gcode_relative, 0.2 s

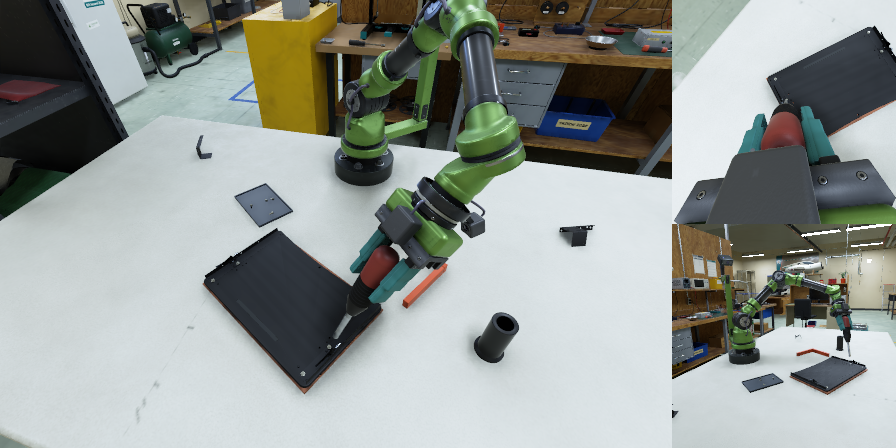R 460 -280 182, -9 -59 -80, -99 1 10, 41. Camera 678 -441 542, -65 33 -69, 47 88 -2

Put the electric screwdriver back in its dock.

G91 G1 X12.2 Y19.5 Z17.7 A3.2 B1.2 C6.7 S30.7
